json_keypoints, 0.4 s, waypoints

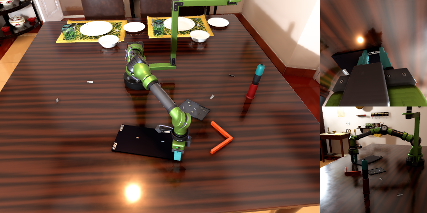R 559 166 24, 1 0 -100, 97 -25 1, 35. Camera 1111 41 865, -71 6 -70, 9 100 0
{"arm": {"points": [557.9, 166.2, 144.1, 532.5, 172.5, 23.9, 585.4, 158.6, 24.4]}}

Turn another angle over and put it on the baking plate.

{"arm": {"points": [558.0, 166.2, 140.8, 527.7, 173.8, 20.5, 590.3, 157.4, 21.1]}}
